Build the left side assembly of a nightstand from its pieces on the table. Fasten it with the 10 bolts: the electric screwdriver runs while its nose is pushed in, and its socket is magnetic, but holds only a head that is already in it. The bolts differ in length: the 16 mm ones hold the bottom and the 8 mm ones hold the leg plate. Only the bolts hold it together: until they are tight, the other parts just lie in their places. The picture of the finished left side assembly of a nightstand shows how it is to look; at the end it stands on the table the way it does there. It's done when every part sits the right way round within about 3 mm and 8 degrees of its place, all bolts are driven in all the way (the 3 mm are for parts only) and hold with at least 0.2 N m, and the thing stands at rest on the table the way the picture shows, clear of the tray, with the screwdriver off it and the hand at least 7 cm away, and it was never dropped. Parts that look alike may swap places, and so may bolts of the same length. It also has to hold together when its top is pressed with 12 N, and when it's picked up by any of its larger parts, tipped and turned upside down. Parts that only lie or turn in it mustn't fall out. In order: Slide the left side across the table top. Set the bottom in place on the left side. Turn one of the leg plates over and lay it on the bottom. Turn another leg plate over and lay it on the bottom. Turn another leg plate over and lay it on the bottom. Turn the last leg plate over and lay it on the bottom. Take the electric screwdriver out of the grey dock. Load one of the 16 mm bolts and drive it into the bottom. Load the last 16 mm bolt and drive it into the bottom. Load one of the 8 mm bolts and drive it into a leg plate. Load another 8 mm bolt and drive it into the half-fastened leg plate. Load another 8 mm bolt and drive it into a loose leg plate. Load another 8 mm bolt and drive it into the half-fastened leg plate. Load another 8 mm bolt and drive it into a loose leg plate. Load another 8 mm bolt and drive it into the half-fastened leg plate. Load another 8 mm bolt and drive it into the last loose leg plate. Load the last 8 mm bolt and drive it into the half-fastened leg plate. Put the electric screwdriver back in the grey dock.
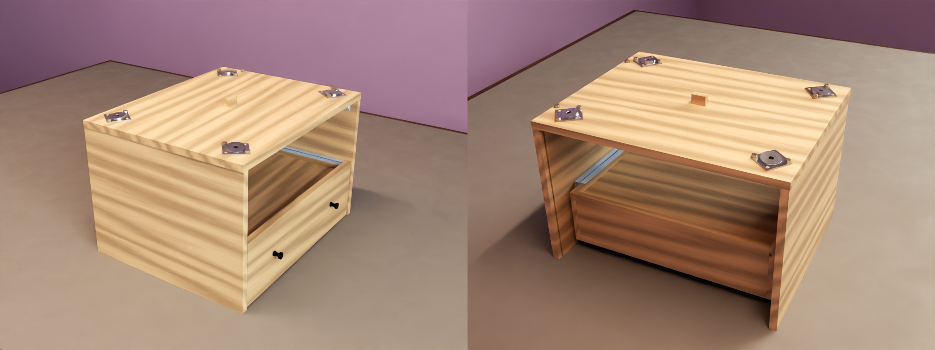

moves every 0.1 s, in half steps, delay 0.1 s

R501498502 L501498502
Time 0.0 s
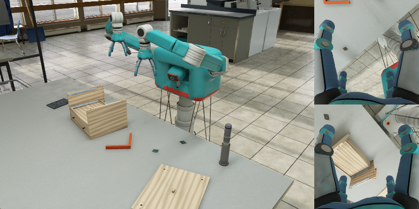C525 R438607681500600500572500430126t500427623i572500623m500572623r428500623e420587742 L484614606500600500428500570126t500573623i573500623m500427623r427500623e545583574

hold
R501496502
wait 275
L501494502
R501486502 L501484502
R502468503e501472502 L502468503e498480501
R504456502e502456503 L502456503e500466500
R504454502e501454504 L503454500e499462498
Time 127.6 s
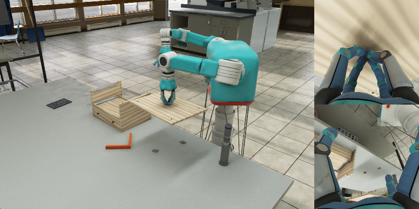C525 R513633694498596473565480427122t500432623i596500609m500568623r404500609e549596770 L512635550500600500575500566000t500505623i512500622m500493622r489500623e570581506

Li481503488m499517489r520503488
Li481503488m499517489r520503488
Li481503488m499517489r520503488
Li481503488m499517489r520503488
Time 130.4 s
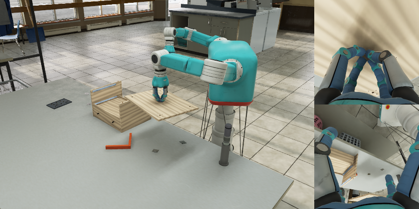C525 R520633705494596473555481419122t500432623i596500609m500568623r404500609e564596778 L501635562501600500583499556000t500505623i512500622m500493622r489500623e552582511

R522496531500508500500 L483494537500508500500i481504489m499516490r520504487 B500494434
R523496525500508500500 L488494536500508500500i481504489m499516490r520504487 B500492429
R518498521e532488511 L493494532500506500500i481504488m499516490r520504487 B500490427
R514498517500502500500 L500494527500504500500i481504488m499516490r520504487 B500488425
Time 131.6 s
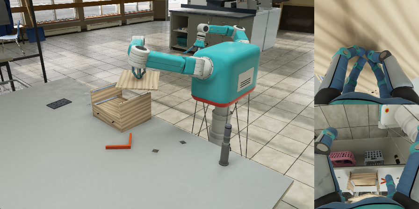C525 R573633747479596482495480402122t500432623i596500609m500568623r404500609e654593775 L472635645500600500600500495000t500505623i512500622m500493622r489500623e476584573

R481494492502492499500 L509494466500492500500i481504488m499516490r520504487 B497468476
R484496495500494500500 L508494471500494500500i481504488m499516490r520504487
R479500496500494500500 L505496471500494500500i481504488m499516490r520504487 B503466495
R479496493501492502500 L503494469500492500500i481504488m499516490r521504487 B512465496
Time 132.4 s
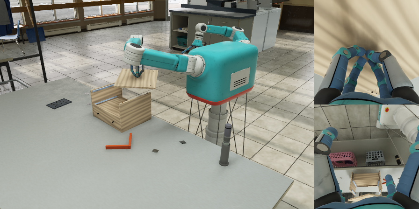C525 R567633754480596481497480402122t500432623i596500609m500568623r404500609e648595778 L468635650500600500600500497000t500505623i512500622m500493622r489500623e470582577

R490498498500498500500 L501494489500498500500i481504488m499516490r521504487 B552469525
R492500499500498500500 L498496494500498500500i481504488m499516490r521504487 B557470526
R492498497 L496496493i481504488m499516489r521504486 B563472527
R495496494 L498494491i481504488m499516489r521504486 B567473528
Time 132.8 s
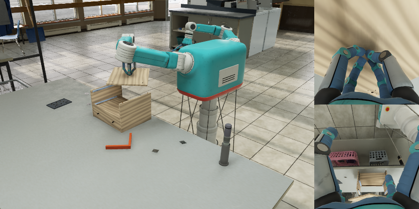C525 R550634768480596481499480402122t500432623i596500609m500568623r404500609e630596794 L454635661500600500600500500000t500505623i512500622m500493622r489500623e458582589

R495496497 L498494494i481504488m499516489r521504486 B570474529
R495498497 L498494494500498500500i481504488m499516490r521504486 B572476530
R493496495500498500500 L498494491i481504488m499516490r521504486 B573478530
R496496493 L498494489i481504488m499516490r521504486 B573479530
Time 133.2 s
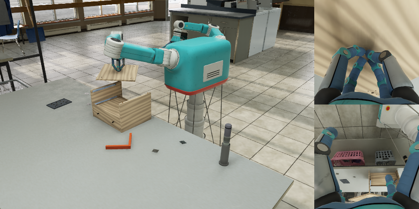C525 R529634789480596481500480402122t500432623i596500609m500568623r404500609e609596816 L434635682500600500600500501000t500505623i512500622m500493622r489500623e440581609

R496496493 L498494491i481504488m499516490r521504486 B572481530
R496498493 L496494493i481504488m499516490r521504486 B569482530
R496498493 L496494493i481504488m499516490r521504486 B566484530
R498496491 L499494490i481504488m499516490r521504486 B563485530
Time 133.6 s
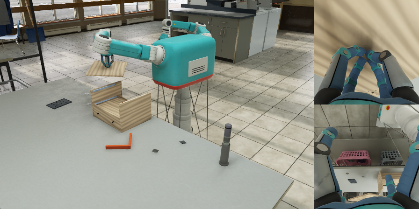C525 R509633808481596480502480402122t500432623i596500609m500568623r404500609e586596839 L415635700500600500600500501000t500505623i512500622m500493622r489500623e421581630

R498496494 L498494494i481504488m499516490r521504486 B558486530
R498496494 L496496495i481504488m499516490r521504486 B551487530
R501496492 L498494491i481504488m499516490r521504486 B545488529
R502494490 Li481504488m499516490r521504486 B538489528
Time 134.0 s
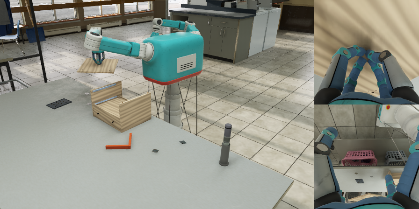C525 R488634828481596480502480402122t500432623i596500609m500568623r404500609e567596858 L395635719500600500600500502000t500505623i512500622m500493622r489500623e406581647

R500496494 L499494496i481504488m499516490r521504486 B530489528
R499498496 L497496497i481504488m499516490r521504486 B522490529
Li481504488m499516490r521504486 B514490528
R504496492 L502494496i481504488m499516490r521504486
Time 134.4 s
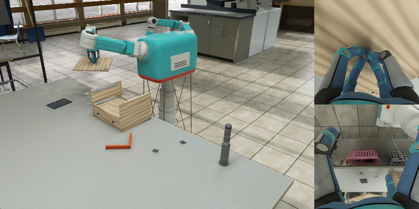C525 R478634837481596480503480402122t500432623i596500609m500568623r404500609e556596868 L385635727500600500600500503000t500505623i512500622m500493622r489500623e398581655

R512494496500504500500 L501494504501504502500i481504488m499516490r521504486
R520496502500506500500 L498494520501506502500i481504488m499516490r521504486e485496519
R522498509500508500500 L496494531500508500500i481504488m499516490r521504486
R516500508 L498496524i481504488m499516490r521504486
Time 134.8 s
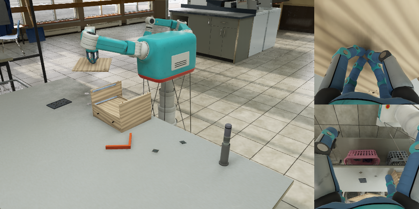C525 R475633836482596480505480402122t500432623i596500609m500568623r404500609e552595871 L385635723500600500600500506000t500505623i512500622m500493622r489500623e399581653

R511500501500502500500 L500496510500502500500i481504488m499516490r521504486
L501492502i481504488m499516490r521504486
R504496499 L501494502i481504488m499516490r521504486
R503496500500502500500 L500496503500502500500i481504488m499516490r521504486
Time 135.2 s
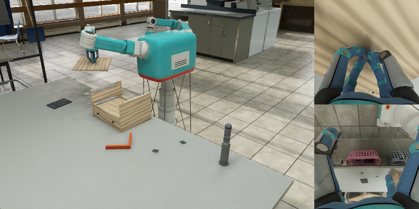C525 R477633837481596480503480402122t500432623i596500609m500568623r404500609e555595871 L384635728500600500600500503000t500505623i512500622m500493622r489500623e397581656

Li481504488m499516490r521504486
R502498499 Li481504488m499516490r521504486 B500500500
R502498499500498500500 L503494498i481504488m499516490r521504486
Li481504488m499516490r521504486
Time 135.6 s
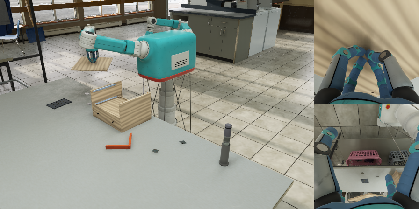C525 R478633837481596480502480402122t500432623i596500609m500568623r404500609e555595871 L384635728500600500600500502000t500505623i512500622m500493622r489500623e397581657

L502494499500498500500i481504488m499516490r521504486
L502494499i481504488m499516490r521504486
Li481504488m499516490r521504486
Li481504488m499516490r521504486
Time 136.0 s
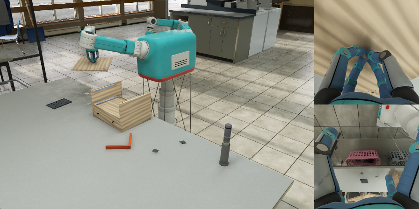C525 R478634837481596480502480402122t500432623i596500609m500568623r404500609e555595871 L384635728500600500600500503000t500505623i512500622m500493622r489500623e397581657

Li481504488m499516490r521504486
Li481504488m499516490r521504486
Li481504488m499516490r521504486
Li481504488m499516490r521504486
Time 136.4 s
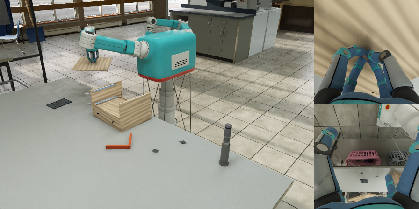C525 R478634837481596480502480402122t500432623i596500609m500568623r404500609e555595871 L384635728500600500600500503000t500505623i512500622m500493622r489500623e397581657

Li481504488m499516490r521504486
Li481504488m499516490r521504486
Li481504488m499516490r521504486
Li481504488m499516490r521504486
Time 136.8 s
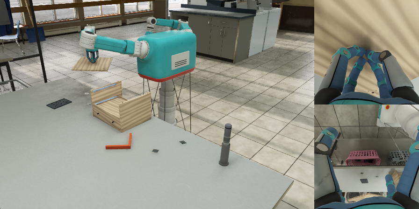C525 R478634837481596480502480402122t500432623i596500609m500568623r404500609e555595871 L384635728500600500600500503000t500505623i512500622m500493622r489500623e397581657

Li481504488m499516490r521504486
Li481504488m499516490r521504486
Li481504488m499516490r521504486
Li481504488m499516490r521504486
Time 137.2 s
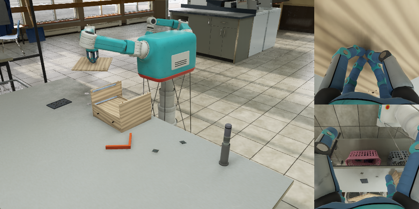C525 R478634837481596480502480402122t500432623i596500609m500568623r404500609e555595871 L384635728500600500600500503000t500505623i512500622m500493622r489500623e397581657

Li481504488m499516490r521504486
Li481504488m499516490r521504486
Lt500487492i481504488m499516490r521504486
Li481504488m499516490r521504486
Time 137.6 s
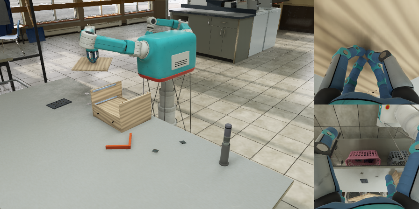C525 R478634837481596480502480402122t500432623i596500609m500568623r404500609e555595871 L384635728500600500600500503000t500505623i512500622m500493622r489500623e397581657

Li481504488m499516490r521504486
Li481504488m499516490r521504486
Li481504488m499516490r521504486
Li481504488m499516490r521504486
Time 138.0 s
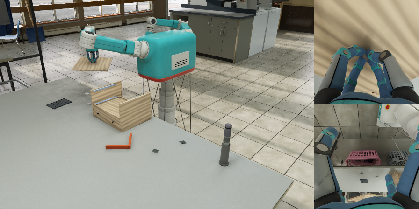C525 R478634837481596480502480402122t500432623i596500609m500568623r404500609e555595871 L384635728500600500600500503000t500505623i512500622m500493622r489500623e397581657

Li481504488m499516490r521504486
Li481504488m499516490r521504485
Li481504488m499516491r521504486
Li481504488m499516490r521504486
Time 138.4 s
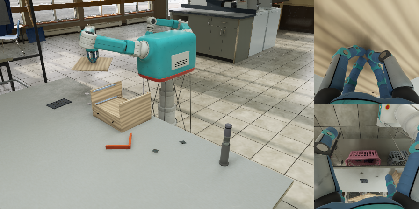C525 R478634837481596480502480402122t500432623i596500609m500568623r404500609e555595871 L384635728500600500600500503000t500505623i512500622m500493622r489500623e397581657

Li481504488m499516490r521504486 B500500501
R499496498 L502494496i481504488m499516490r521504486 B500500505
R494496495500498500500 L503494488500498500500i481504488m499516490r521504486 B500500513
R486496491500496500500 L503494475500496500500i481504488m499516490r521504486 B500500522
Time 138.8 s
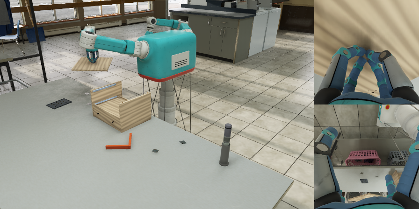C525 R477634837481596480503480402122t500432623i596500609m500568623r404500609e555595871 L384635727500600500600500503000t500505623i512500622m500493622r490500622e397581656

R479496485500494500500 L504494465501494502500i481504488m499516490r521504486 B500501529
R477498485500492500500 L504494465501492502500i481504488m499516490r521504486 B500502535
R478498486501494502500 L503496469500492500500i481504488m499516490r521504486 B500503542
R477498486501494502500 L504496469499494498500i481504488m499516490r521504486 B500504548
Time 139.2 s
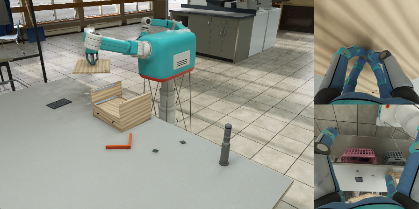C525 R466634831484596478515480403122t500432623i596500609m500568623r404500609e539596874 L387635711500600500599500515000t500505623i512500622m500493622r490500622e409580642

R479496484500494500500 L507494468500494500500i481504488m499516490r521504486 B500505553
R482496483500494500500 L507494471500494500500i481504488m499516490r521504487 B501507559
R482498482500496500500 L506494472500496500500i481504488m499516490r521504487 B501509564
R483498481500496500500 L505494472500496500500i481504488m499516490r521504486 B500511567
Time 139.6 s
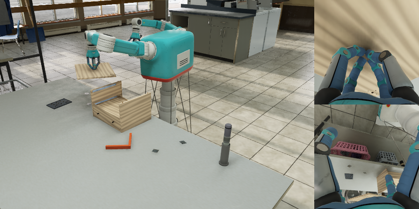C525 R448634819488596475534480408122t500432623i596500609m500568623r404500609e512596874 L395635686500600500594500535000t500505623i512500622m500493622r489500622e432579624

R489496481500496500500 L505494474500496500500i481504488m499516490r522504486 B500513571
R491496480501496502500 L507494477500496500500i481504488m499516490r522504486 B501516576
R489498480500496500500 L506496476500496500500i481504488m499516490r522504486 B502518578
R490498482 L506496480i481504488m499516490r521504486 B503520581
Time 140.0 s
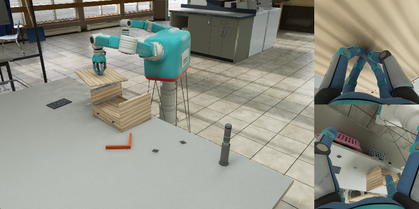C525 R433633803494596473553480417122t500432623i596500609m500568623r404500609e480596868 L409635661500600500584500554000t500505623i512500622m500493622r489500623e465578608

R496496482500498500500 L508494483500498500500i481504488m499516490r521504486 B504522581
R499496488 L501494488i481504488m499516490r522504486 B504525574
R500498496500502502500 L492494494500502500500i481504488m499516490r522504486 B504528571
R502498500 L490494497i481504488m499516490r522504486 B504530570
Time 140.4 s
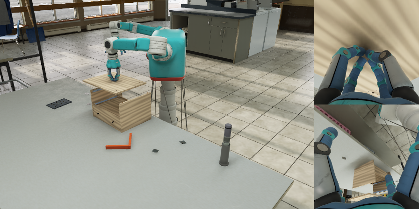C525 R417634773503596473576480438122t500432623i596500609m500568623r404500609e445596852 L438635631500600500563500577000t500505623i512500622m500493622r489500623e504578601

R504496499500502500500 L495494495i481504488m499516490r521504486 B504533568
R505496497500502500500 L493496494500502500500i481504488m499516490r522504486 B504535561
R504498501500504500500 L486494496500504500500i481504488m499516490r522504486 B503538556
R504498506500504500500 L484494499500504500500i481504488m499516490r522504486 B503540552
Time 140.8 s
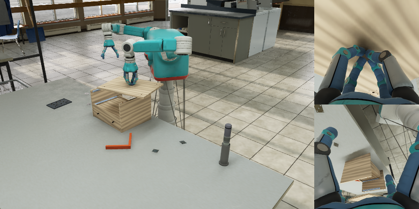C525 R411634748509596474588481457122t500432623i596500609m500568623r404500609e418596833 L465635615500600500544500590000t500505623i512500622m500493622r489500623e536578604

R504496506500504500500 L484494498499504502500i481504488m499516489r522504485 B503543548
R504496506500504500500 L485494495499504502500i481504488m499516489r522504485 B502545543
R503496506500504500500 L485494494500504500500i481504488m499516490r522504486 B501547538
R504496509500506500500 L485494498498506499500i481504488m499516490r522504486 B500549532
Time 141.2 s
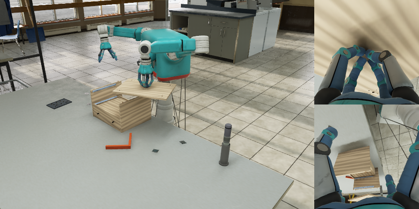C525 R410634729513596476594481473122t500432623i596500609m500568623r404500609e399596813 L486635607499600500527500596000t500505623i512500622m500493622r489500623e559579610

R502498511500506500500 L481494497498506499500i481504488m499516490r521504486 B499551526
R501498513500504500500 L480496498500506500500i481504488m499516490r522504486 B499552522
R500496510498504499500 L485494497i481504488m499516490r522504485 B499554520
R502496507500504500500 L487494497500504500500i481504488m499516489r522504485 B499555510
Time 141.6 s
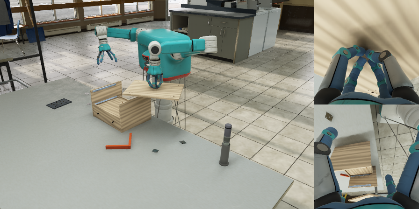C525 R410634718515596478596481482122t500432623i596500609m500568623r404500609e388595800 L498635604500600500518500598000t500505623i512500622m500493622r489500623e570580615

R499498517500506500500 L473494498500506500500i481504488m499516490r522504486 B498557499
R496498526500508500500 L466492503500508500500i481504488m499516490r521504486 B496557496
R499496520 L479492503i481504488m499516490r521504486
R504496508 L496494502i481504488m499516490r521504486
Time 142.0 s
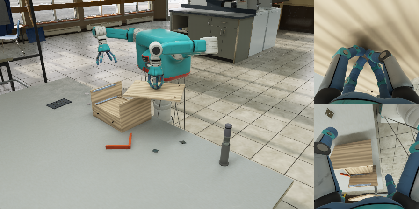C525 R410634716516596477596480482122t500432623i596500609m500568623r404500609e386595800 L498635602500600500518500598000t500505623i512500622m500493622r489500623e567581614

R506496492500498500500 L517496498499498502500i481504488m499516490r522504486
R506496489 L518496500499496502500i481504488m499516489r522504485
R503496500 L507494504500498500500i481504488m499516490r522504486
R499498510 L492494504500502500500i481504488m499516490r521504486
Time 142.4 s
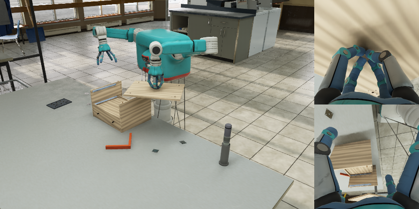C525 R411633716516596477596480482122t500432623i596500609m500568623r404500609e385595798 L498635602500600500518500598000t500505623i512500622m500493622r489500623e570581615

R498498512500502500500 L486494501500504500500i481504488m499516490r521504486
R499498507 L490496499i481504488m499516490r522504486
R502496504500502500500 L496494502i481504488m499516489r522504485
Li481504488m499516489r522504485
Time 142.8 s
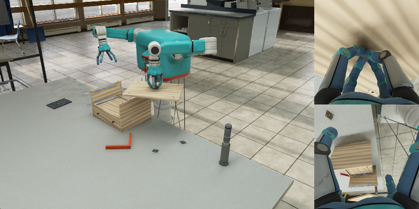C525 R410634718515596477596480481122t500432623i596500609m500568623r404500609e385595799 L496635602500600500520500598000t500505623i512500622m500493622r489500623e567581614

R503496503 L503494503i481504488m499516490r521504486 B500500501
R501498498500498500500 L507496501i481504488m499516490r521504486
R497500495 L501498498i481504488m499516490r521504486
R505498491500498500500 L517496498500498500500i481504488m499516490r521504486
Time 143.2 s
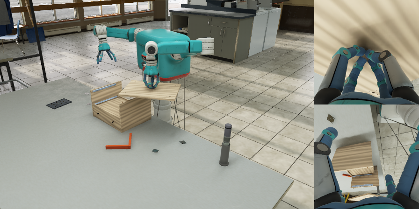C525 R409633720514596477596480478122t500432623i596500609m500568623r404500609e385595801 L492635602499600500523500597000t500505623i512500622m500492622r490500622e564581612

R511492499 L516492503i481504488m499516490r522504486
R502496507 L497494503i481504488m499516490r521504486
R495500506500502500500 L487496500500502500500i481504488m499516490r521504486
Li481504488m499516490r521504486
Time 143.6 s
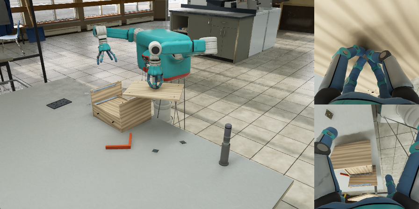C525 R410633718515596477596480481122t500432623i596500609m500568623r404500609e385595799 L496635602500600500519500598000t500505623i512500622m500492622r489500622e567581614

L502492501i481504488m499516490r522504485
Li481504488m499516489r522504485 B501501501
R501498498 L506494502i481504488m499516490r521504486 B507501510
R503498484500496500500 L523496498500496500500i481504488m499516490r521504486 B519502526
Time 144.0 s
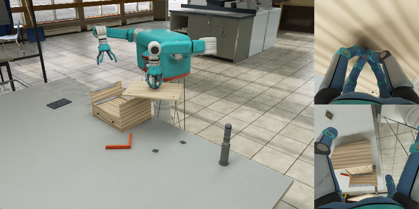C525 R410633718515596477596480481122t500432623i596500609m500568623r404500609e385595799 L496635602500600500520500598000t500505623i512500622m500492622r490500622e567581614

R510498467500490500500 L546498495500490500500i481504488m499516490r521504486 B531502539
R513498463500490500500 L548500496500490500500i481504488m499516490r521504486 B538503543
R507498476500492500500 L534496503501492499500i481504488m499516490r522504486 B540503546
R508496490 L522492507i481504488m499516489r522504485 B537504540
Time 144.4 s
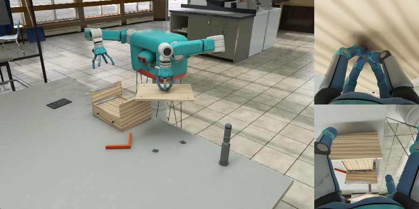C525 R407634693519596480598480499122t500432623i596500609m500568623r404500609e370595770 L513636595500600500501500600000t500505623i512500622m500492622r489500622e581579621

R501496504500502500500 L497494497500502500500i481504488m499516490r521504486 B527506522
R491496522500508500500 L465494486500508500500i481504488m499516490r521504486 B514507501
R483494542500514500500 L439490487500514500500i481504488m499516490r522504486
R486494542498512501500 L445490493498512501500i481504488m499516489r522504485
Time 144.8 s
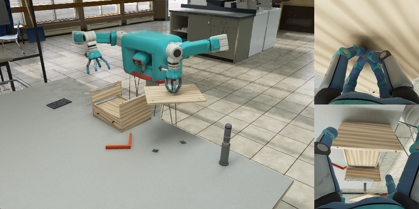C525 R403634675521596483598480509122t500432623i596500609m500568623r404500609e358595748 L518636589500600501491499600000t500505623i512500622m500492622r489500622e583580622

L478494497i481504488m499516490r521504486
R503498498500500500500 L504496499i481504488m499516490r521504486
L511496502500498500500i481504488m499516489r522504485
R502498499 L506494505i481504488m499516489r522504485
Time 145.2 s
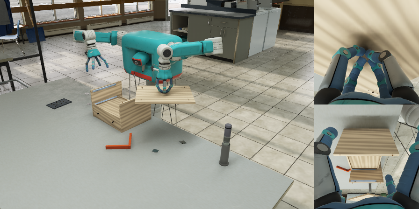C525 R401633681520596481598480502122t500432623i596500609m500568623r404500609e357595755 L509635587500600500498500600000t500505623i512500622m500492622r489500622e576582616

L504494505i481504488m499516490r521504486
Li481504488m499516490r521504486
Li481504488m499516490r522504486
Li481504488m499516489r522504485 B500500500
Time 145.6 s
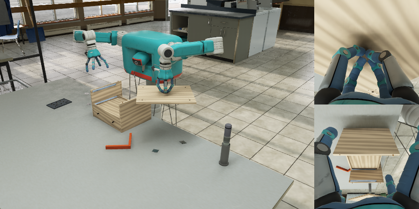C525 R401634681520596481598480502122t500432623i596500609m500568623r404500609e357595754 L510635587500600500497500600000t500505623i512500622m500492622r489500622e577581616

Li481504488m499516490r521504486
Li481504488m499516490r521504486
Li481504488m499516490r521504486
Li481504488m499516490r522504485
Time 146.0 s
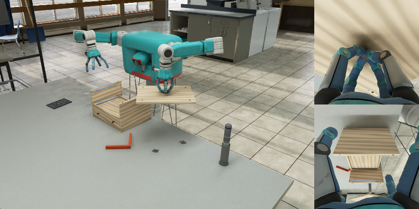C525 R401634681520596481598480502122t500432623i596500609m500568623r404500609e357595754 L510635587500600500497500600000t500505623i512500622m500492622r489500622e577581616

Li481504488m499516490r522504485
R501498502 Li481504488m499516490r521504486
Li481504488m499516490r521504486
Li481504488m499516490r522504486
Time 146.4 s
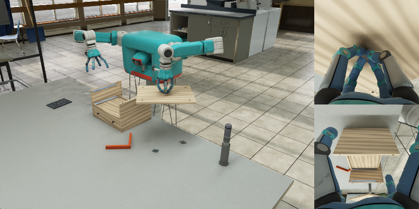C525 R401634681520596481598480502122t500432623i596500609m500568623r404500609e357595754 L510635587500600500497500600000t500505623i512500622m500492622r490500622e577581616

Li481504488m499516490r522504485
Li481504488m499516490r521504486
Li481504488m499516490r521504486
Li481504488m499516489r522504485
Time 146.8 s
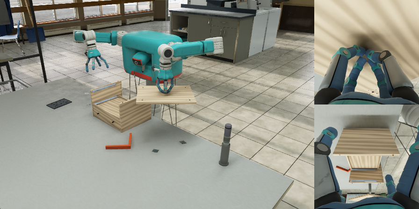C525 R401634681520596481598480502122t500432623i596500609m500568623r404500609e357595754 L510635587500600500497500600000t500505623i512500622m500492622r490500622e577581616

Li481504488m499516490r522504485
Li481504488m499516490r521504486
Li481504488m499516490r521504486
Li481504488m499516490r522504486
